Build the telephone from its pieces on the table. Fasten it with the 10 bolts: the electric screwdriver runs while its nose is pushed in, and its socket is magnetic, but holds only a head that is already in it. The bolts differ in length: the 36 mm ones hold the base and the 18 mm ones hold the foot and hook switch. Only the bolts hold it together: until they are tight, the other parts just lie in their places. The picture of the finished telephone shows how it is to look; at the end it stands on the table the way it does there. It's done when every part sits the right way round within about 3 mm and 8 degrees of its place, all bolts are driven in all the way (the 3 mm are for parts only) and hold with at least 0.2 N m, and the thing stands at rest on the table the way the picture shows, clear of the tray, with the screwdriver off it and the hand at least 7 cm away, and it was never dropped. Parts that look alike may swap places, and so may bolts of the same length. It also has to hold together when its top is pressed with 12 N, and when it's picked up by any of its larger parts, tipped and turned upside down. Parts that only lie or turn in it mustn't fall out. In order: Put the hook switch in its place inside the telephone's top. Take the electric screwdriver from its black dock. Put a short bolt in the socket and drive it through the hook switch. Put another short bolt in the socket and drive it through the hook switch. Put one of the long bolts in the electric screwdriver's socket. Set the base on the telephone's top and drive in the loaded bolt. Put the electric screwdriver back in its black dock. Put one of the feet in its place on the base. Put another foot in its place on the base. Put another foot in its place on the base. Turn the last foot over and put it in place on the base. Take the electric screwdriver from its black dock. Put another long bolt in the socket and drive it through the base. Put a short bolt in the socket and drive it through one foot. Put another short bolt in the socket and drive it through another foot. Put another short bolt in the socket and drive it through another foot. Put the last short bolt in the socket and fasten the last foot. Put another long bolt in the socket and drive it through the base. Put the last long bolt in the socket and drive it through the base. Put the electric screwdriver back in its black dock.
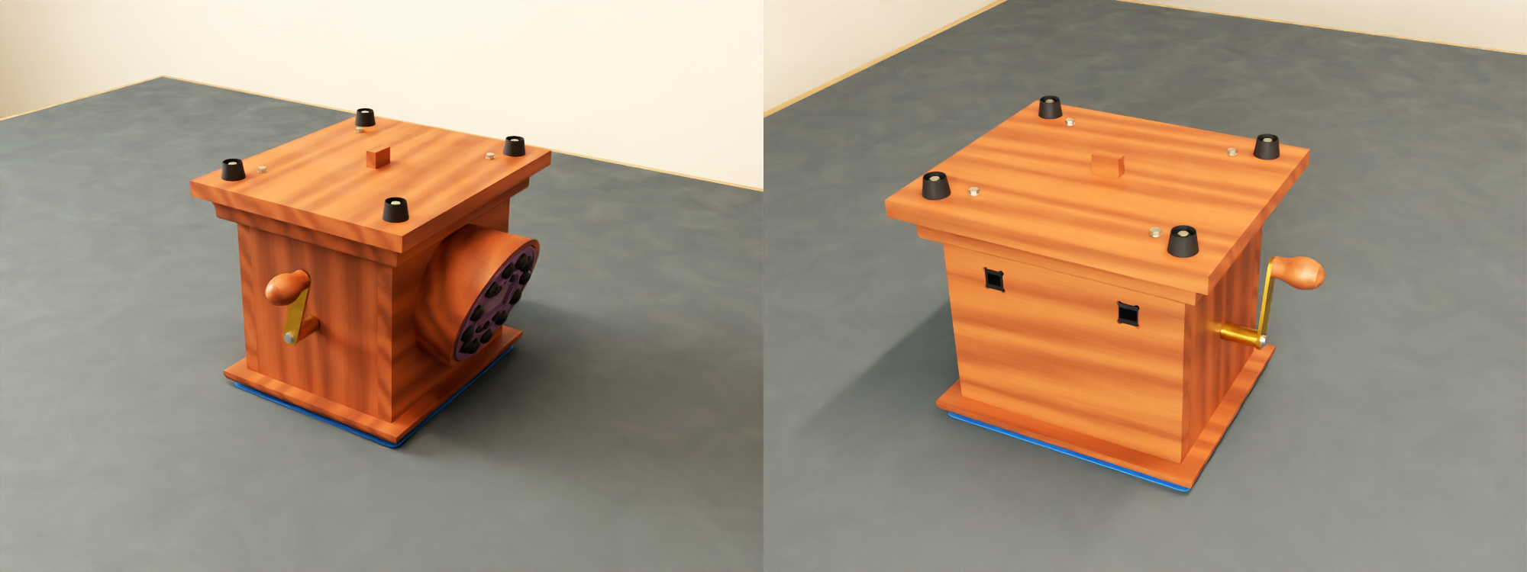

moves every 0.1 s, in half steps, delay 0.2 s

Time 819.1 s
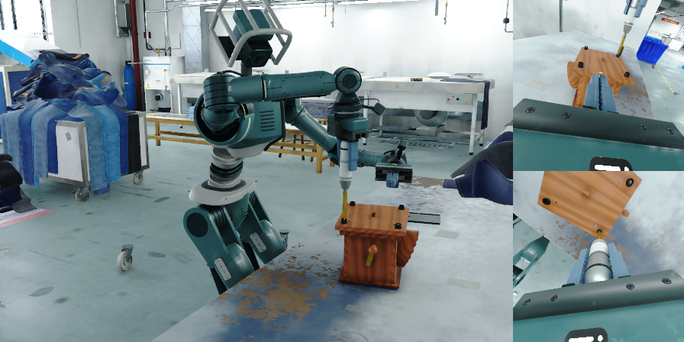C514 R555579575501600502543501410031e479532573 L595606631468509406405500532002e578606748

hold
hold
hold
hold
hold
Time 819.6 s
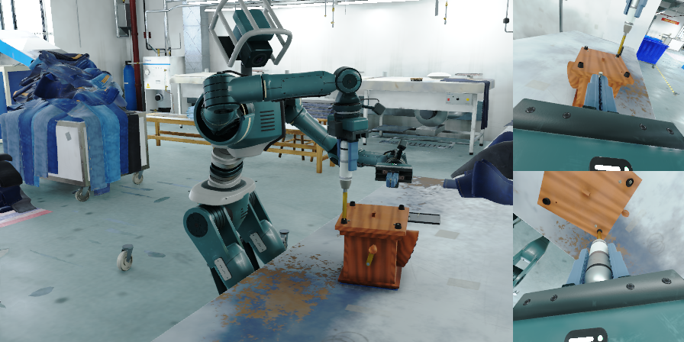C514 R555579575501600502543501410031e479532573 L595606631468509406405500532002e578606748

hold
hold
hold
hold
hold
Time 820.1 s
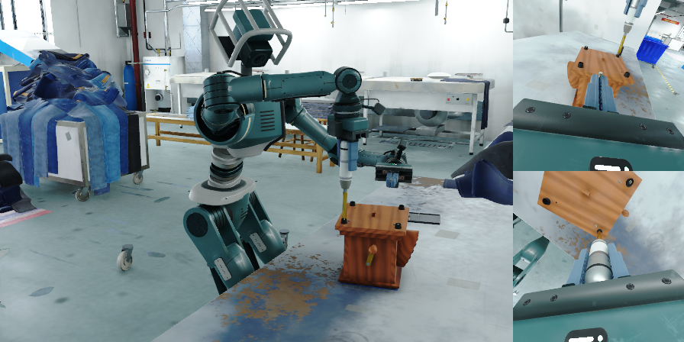C514 R555579575501600502543501410031e479532573 L595606631468509406405500532002e578606748

hold
hold
hold
hold
hold
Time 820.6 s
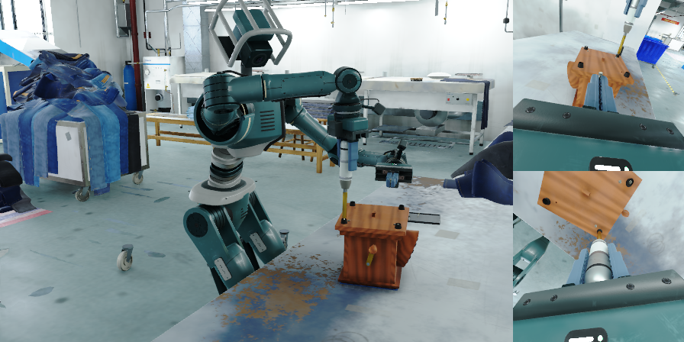C514 R555579575501600502543501410031e479532573 L595606631468509406405500532002e578606748

hold
hold
hold
hold
hold
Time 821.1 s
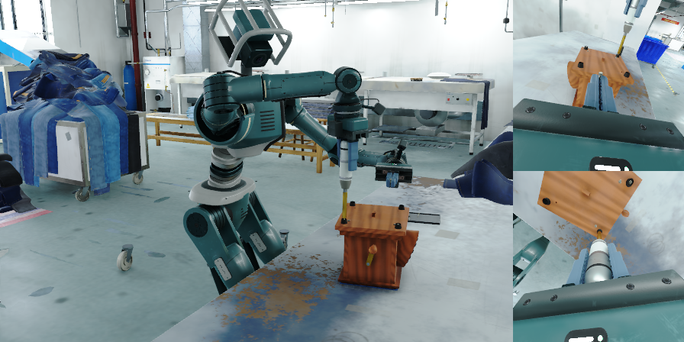C514 R555579575501600502543501410031e479532573 L595606631468509406405500532002e578606748

hold
hold
R498512496
hold
R497512493
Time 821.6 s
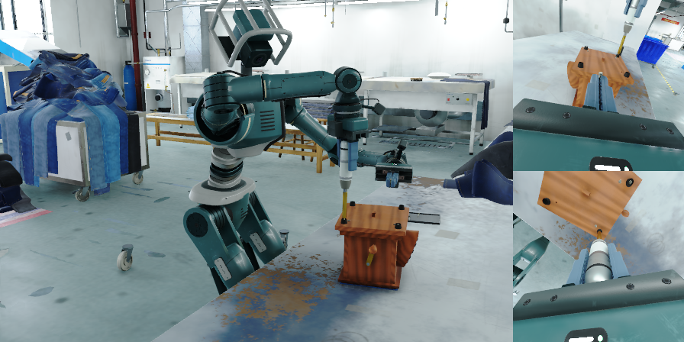C514 R555579575501600502543501410031e479532573 L595606631468509406405500532002e578606748

hold
hold
R498512496
hold
R498512496
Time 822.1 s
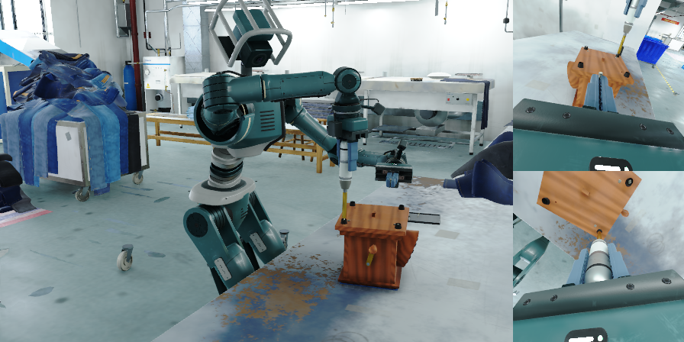C514 R555579574501600502543501410031e478532573 L595606631468509406405500532002e578606748

R498512496
hold
hold
R501510496
hold
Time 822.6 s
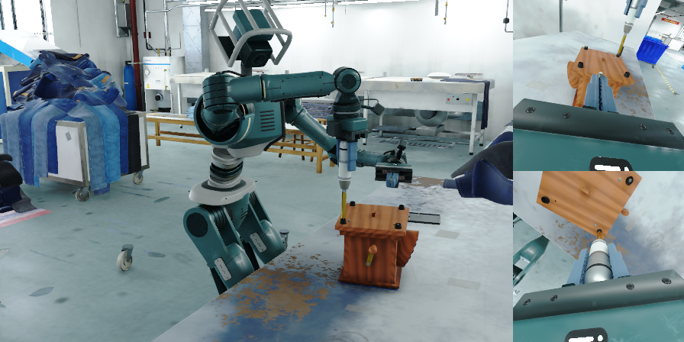C514 R554579574501600501543501410031e478532573 L595606631468509406405500532002e578606748

R502510497
hold
hold
R501510498
hold
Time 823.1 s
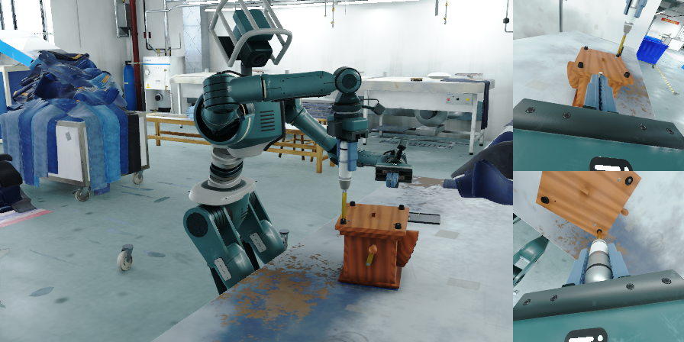C514 R555579574501600501543501410031e478532573 L595606631468509406405500532002e578606748

R501510498
hold
hold
R498510499
R497510498
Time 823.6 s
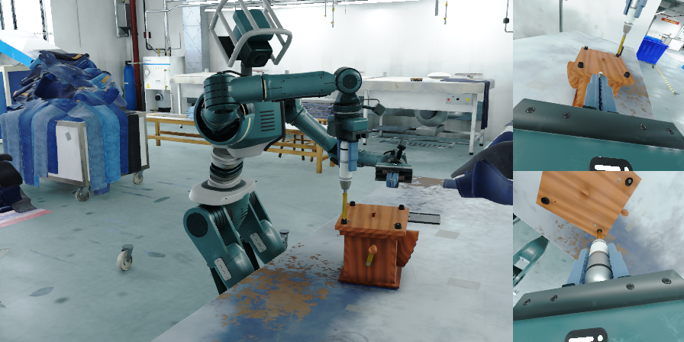C514 R555579574501600501543501410031e479532573 L595606631468509406405500532002e578606748

hold
hold
R499510497
hold
hold
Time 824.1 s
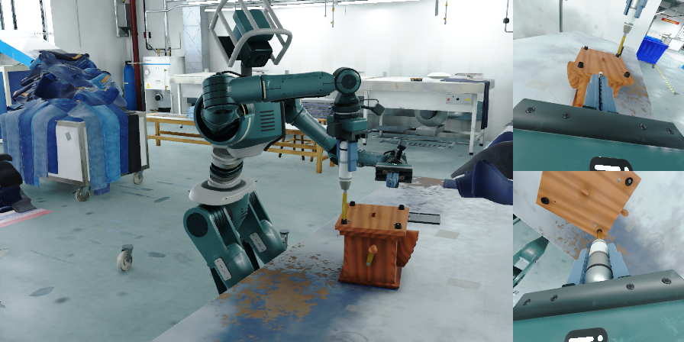C514 R555580574501600501543501410031e478532573 L595606631468509406405500532002e578606748

hold
hold
hold
hold
hold
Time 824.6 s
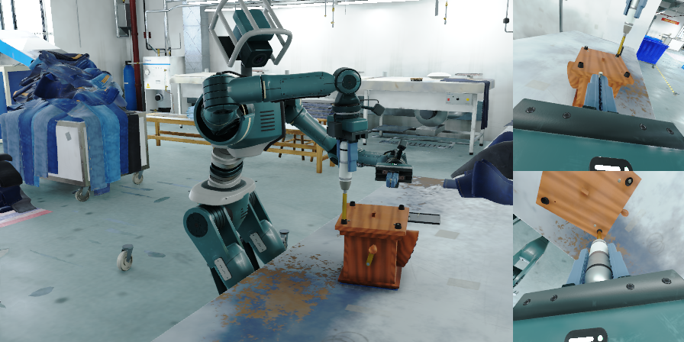C514 R555580574501600501543501410031e478532573 L595606631468509406405500532002e578606748

hold
hold
hold
hold
hold
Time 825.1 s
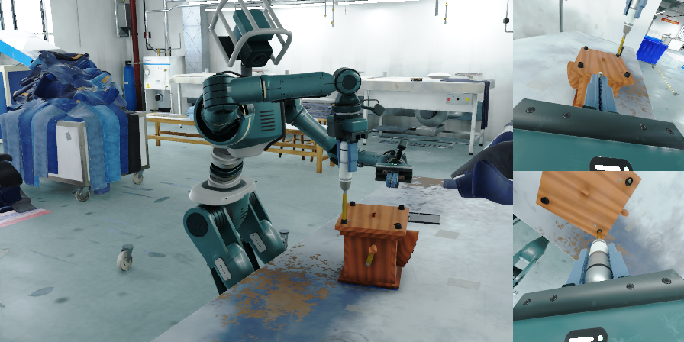C514 R555580574501600501543501410031e478532573 L595606631468509406405500532002e578606748

hold
hold
hold
hold
hold
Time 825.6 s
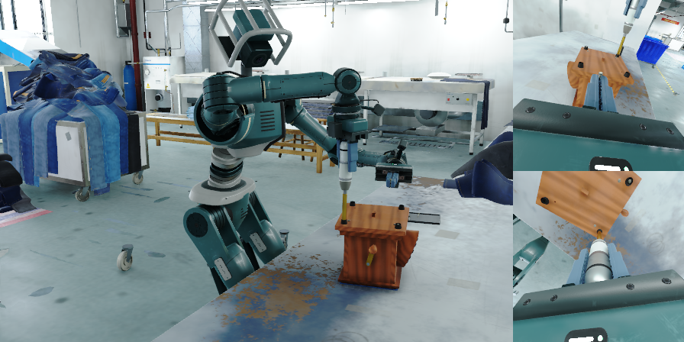C514 R555580574501600501543501410031e478532573 L595606631468509406405500532002e578606748

hold
hold
hold
hold
hold
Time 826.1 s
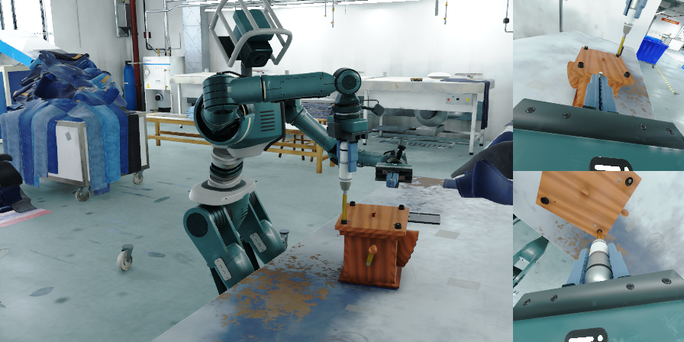C514 R555580574501600501543501410031e478532573 L595606631468509406405500532002e578606748

hold
hold
hold
hold
hold
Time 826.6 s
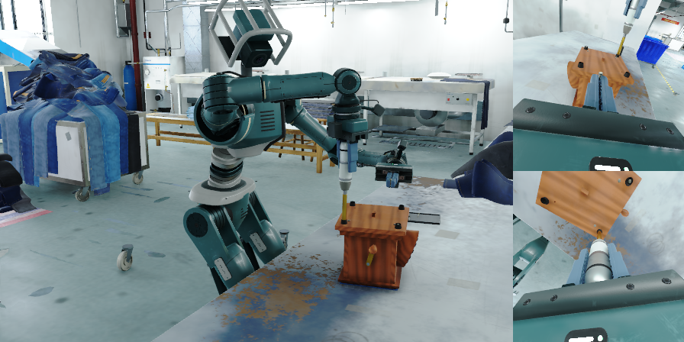C514 R555580574501600501543501410031e478532573 L595606631468509406405500532002e578606748

hold
hold
hold
hold
hold
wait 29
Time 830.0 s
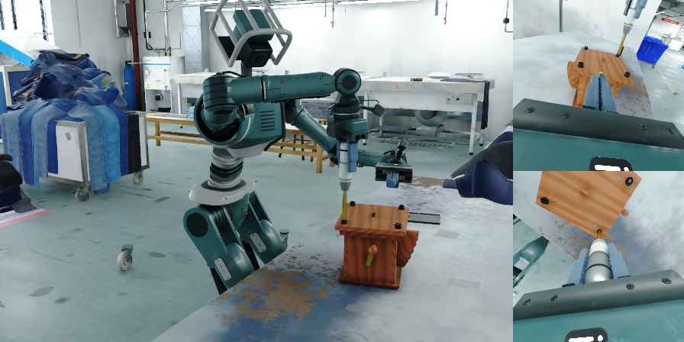C514 R555580574501600501543501410031e478532573 L595606631468509406405500532002e578606748

hold
hold
hold
hold
hold
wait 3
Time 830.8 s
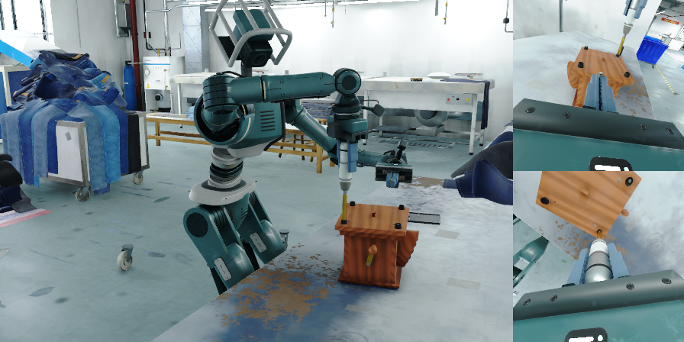C514 R555580574501600501543501410031e478532573 L595606631468509406405500532002e578606748

hold
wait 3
R498508499
R498510499
hold
hold
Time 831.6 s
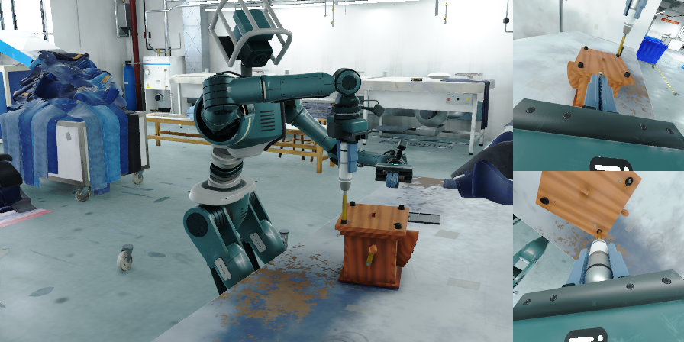C514 R555580574501600501543501410031e478532573 L595606631468509406405500532002e578606748

hold
R499510497
hold
hold
hold
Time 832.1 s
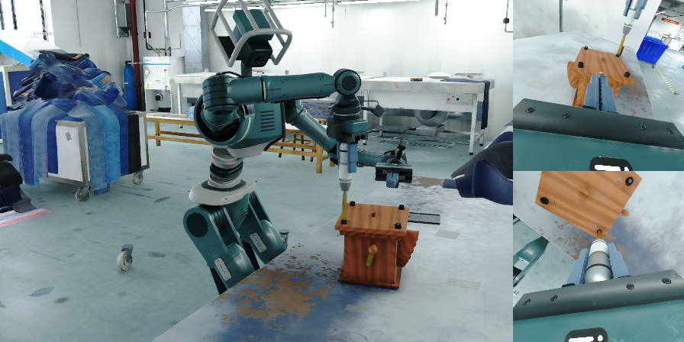C514 R555580574501600501543501410031e478532573 L595606631468509406405500532002e578606748

hold
hold
hold
R499510497
hold
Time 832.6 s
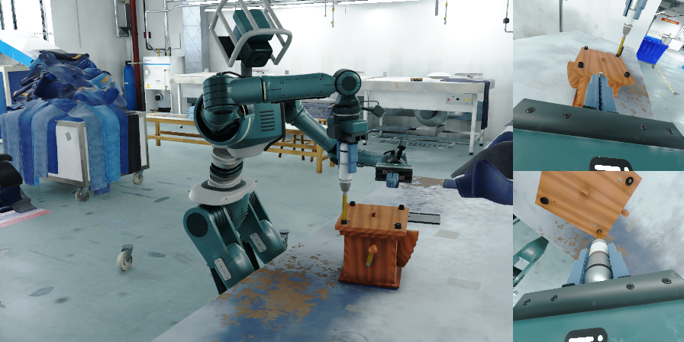C514 R555581574501600501543501410031e478532573 L595606631468509406405500532002e578606748

hold
hold
hold
hold
Re499494502
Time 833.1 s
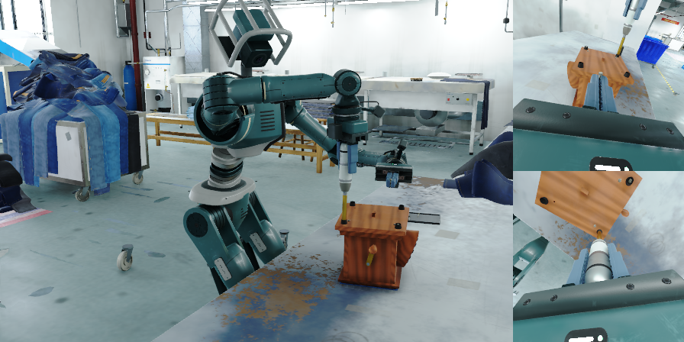C514 R555581574501600501543501410031e478532573 L595606631468509406405500532002e578606748

hold
hold
hold
R499510497
hold
hold
R499510497
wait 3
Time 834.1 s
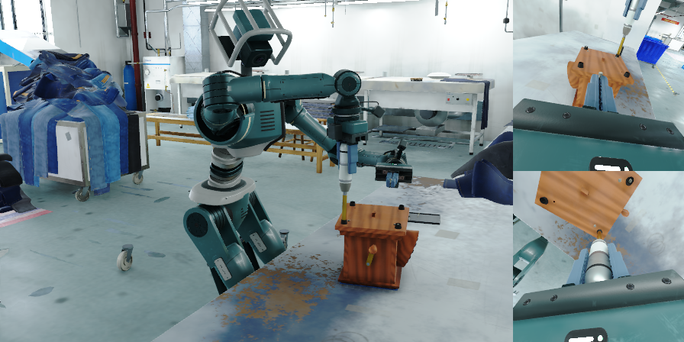C514 R555581574501600501543501410031e478531573 L595606631468509406405500532002e578606748

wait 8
R499510497
hold
hold
R499508497
R499504497
R499498497
R499490497
R501476498
R502458501
R507448512
R518454524
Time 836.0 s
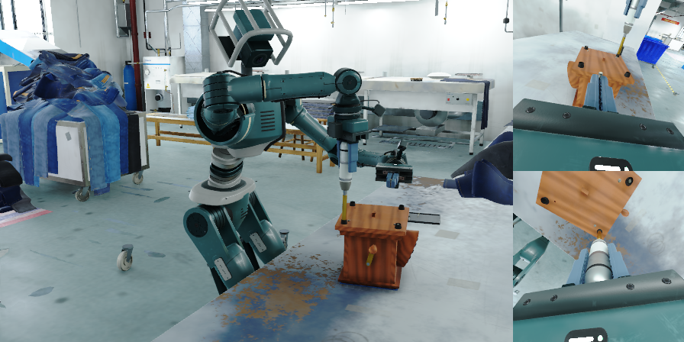C514 R555579574501600502543502410031e478531574 L595606631468509406405500532002e578606748

R532460538
R541464554
R548472568e549468523
R553484576
R558488582
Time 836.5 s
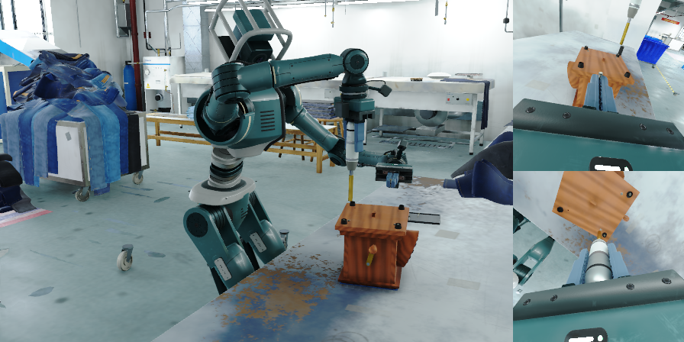C514 R561568581501600501543501410031e485525577 L595606631468509406405500532002e578606748

R562488584
R562486584501500498500
R560486583e561478545
R558486582
R558486582
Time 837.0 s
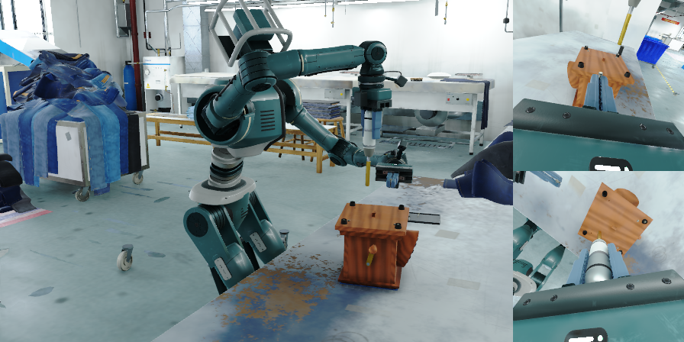C514 R576564602501600501543501410031e502519585 L595606631468509406405500532002e578606748

R558492579
R553498569499500497500
R546506557
R535510548
R524514533
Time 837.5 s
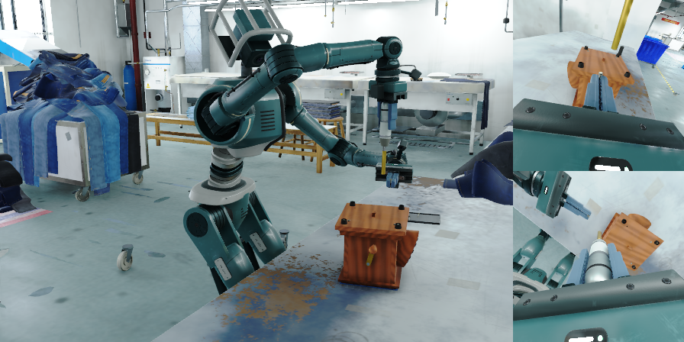C514 R591562623501600501543501410031e518516599 L595606631468509406405500532002e578606748

R512514518
R506510509
R504506505
hold
L500498500
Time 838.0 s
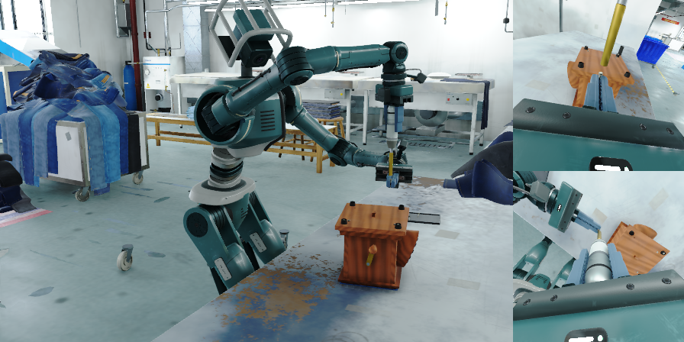C514 R597565630502600501543500410031e524517604 L595606631468509406405500532002e578606748

hold
hold
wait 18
R499502502
R501508503
R501512503
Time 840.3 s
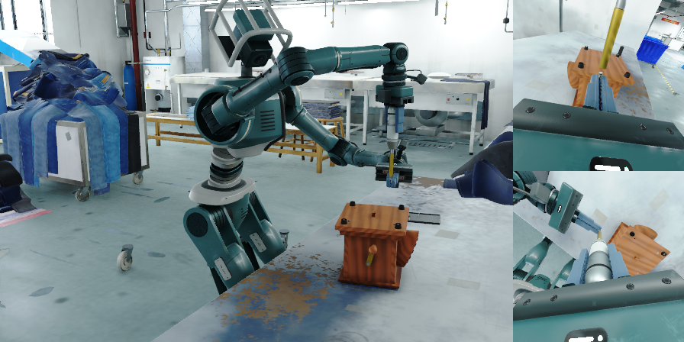C514 R597566631502600501543500410031e525518605 L595606631468509406405500532002e578606748

R502514501e500500500
R501514498
R500514500
R498516499
R498512499
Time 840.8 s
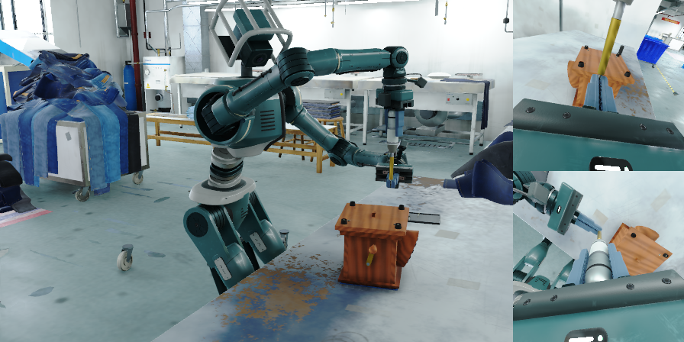C514 R597569631502600501543500410031e525518604 L595606631468510406405500532002e578606748

R500508500
hold
hold
hold
R498502499 L498494499500500500508
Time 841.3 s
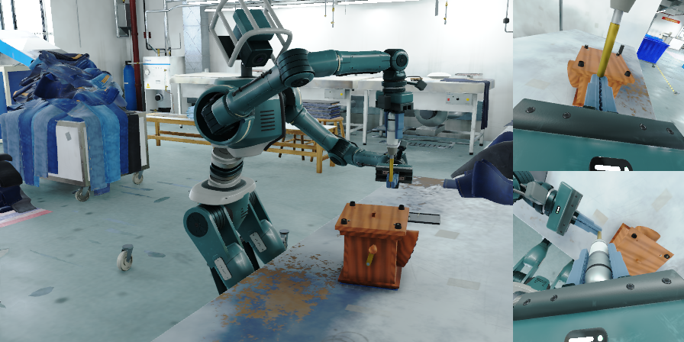C514 R597570631502600501543500410031e525519604 L595606631468510406405500532002e578606748

R498496499
R497494501
hold
L499500502497500501508
hold
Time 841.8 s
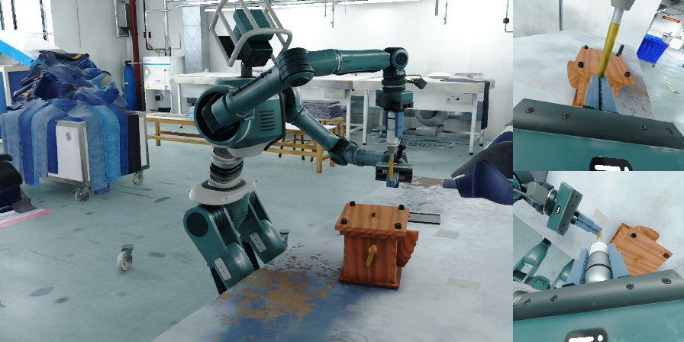C514 R597569631502600501543500410031e525518604 L595606631468510406405500532002e578605748

L500500500500500500500
hold
R500500500
hold
hold
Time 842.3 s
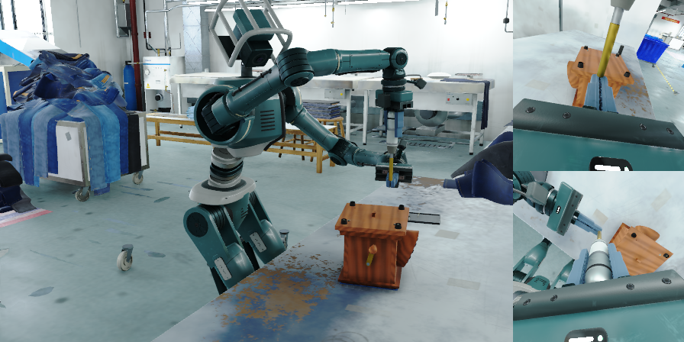C514 R597569631502600501543500410031e525518604 L595606631468510406405500532002e578605748

hold
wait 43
L500500500500500500515
L500500500500500500512
hold
hold
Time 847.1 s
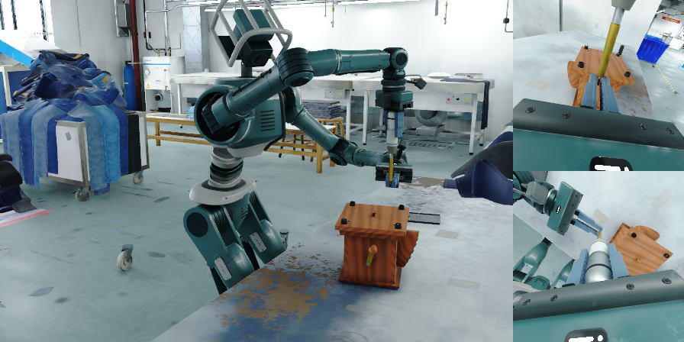C514 R597569631502600501543500410031e525518604 L595606631468510406405500532011e578605748

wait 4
R500496500
R500494500
R499490497
R500486493 L501500503
R501482484 L502498508
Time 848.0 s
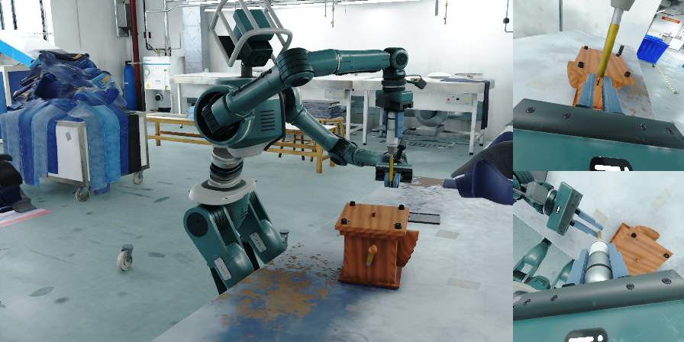C514 R597569631502600501543500410031e525518604 L595606631468510406405500532014e578606748

R503482471 L505498518
R503486452 L508500527506500506497
R504496428 L512504537513500513500
R505504417 L516508544523500523500
R503510416 L519516551534500532500
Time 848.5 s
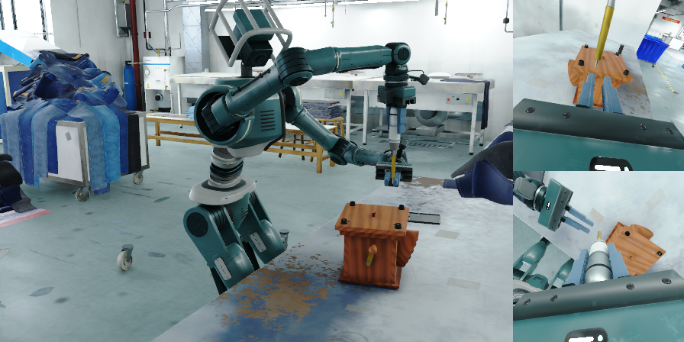C514 R597566625502600501543500410031e524518603 L596606635468511406405498532013e578605751

R501512426500500500500 L517518550541498539500
R501512441 L516522549548494544500
R501508455 L514524548553490547500
R501504474 L517526550556486549500
R499504487 L519528551559480549500
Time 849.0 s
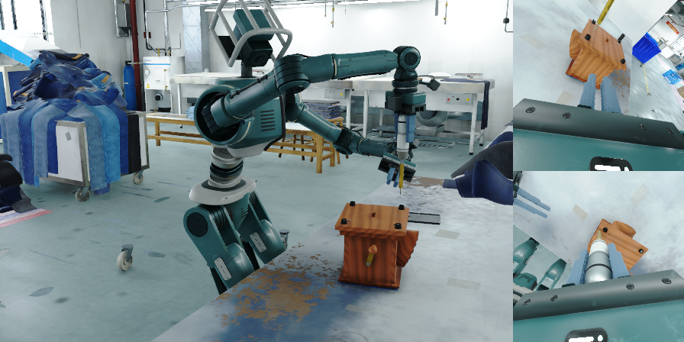C514 R598568605502600502543501410031e522523598 L600609647464529411411461524011e584596760

L522528550559474544500e524444518
L522526550560468543500
L522524550560464540500
L519524551559458537500
L522524550557454533500
